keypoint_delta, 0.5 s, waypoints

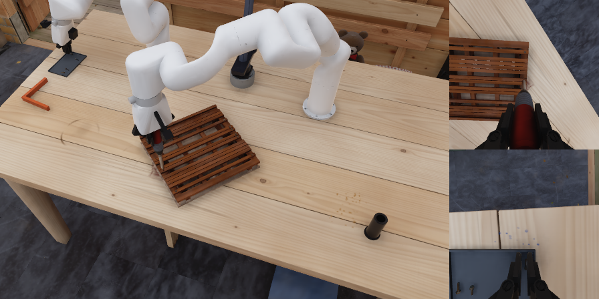R -694 1081 1430, -21 97 9, 38 0 93, 8. L -211 902 772, 0 100 -3, -84 -2 -55, 31. Camera 1122, -1 78 62, 100 1 0

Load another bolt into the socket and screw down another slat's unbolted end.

R502510500497501496500501505 L500504501527501516474500482
